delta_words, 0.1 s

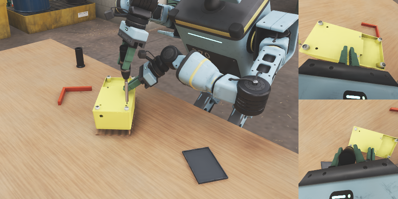R -81 370 856, -31 94 -15, -43 0 90, 32. L -83 524 978, -81 59 0, 0 0 100, 8. Base. Camera 656, 0 51 86, 100 0 0

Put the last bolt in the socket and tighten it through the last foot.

R left 1 down 8 close 32 L right 0 tipaway 0 open 1 B500500500
